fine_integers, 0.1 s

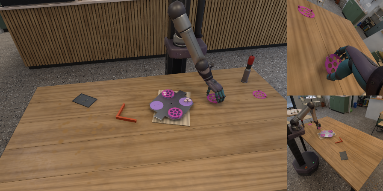R 493 121 40, 1 2 -100, 74 68 2, 80, tips 15 0 125, 21 94 126, 4 96 125, -13 90 122, -27 90 109. Base. Camera 1454 -401 877, -78 5 -62, 10 99 -4
49315,12079,4035,12642,28718,296,7984,1541,43,12489,2125,9443,12584,361,9610,12512,-1299,9032,12174,-2741,8997,10894,0,0,0

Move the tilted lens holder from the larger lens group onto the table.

49321,12102,3721,12542,28501,154,6521,1511,757,12530,2074,9152,12599,372,9332,12519,-1311,9045,12178,-2771,9185,10786,-1,6,0
